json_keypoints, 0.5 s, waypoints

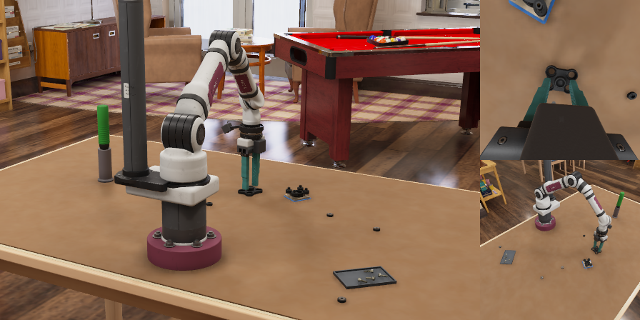R 469 69 27, -1 0 -100, -99 17 1, 34. Camera -1351 -843 701, 85 44 -28, 46 -89 1
{"arm": {"points": [469.2, 68.8, 146.9, 495.3, 64.2, 26.8, 441.8, 73.5, 27.1]}}

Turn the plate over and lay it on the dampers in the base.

{"arm": {"points": [468.8, 69.0, 142.6, 478.3, 67.3, 22.6, 458.2, 70.8, 22.7]}}
